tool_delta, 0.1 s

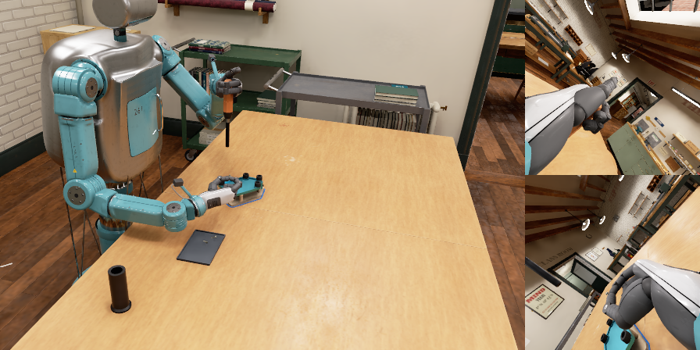R -71 645 1250, 24 -17 96, 97 -1 -24, 0, tips 19 41 105, 19 53 107, 7 45 63. L -114 358 1226, -45 -13 -88, -89 7 45, 0, tips 65 -95 80, 22 -36 64, 5 -33 61. Base. Camera 783, 2 45 89, 100 -4 0

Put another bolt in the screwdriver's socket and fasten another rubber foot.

R500500500494498497500t500505498i501496498m500500500 L476484514508499501500t499499500i500496495m501494494
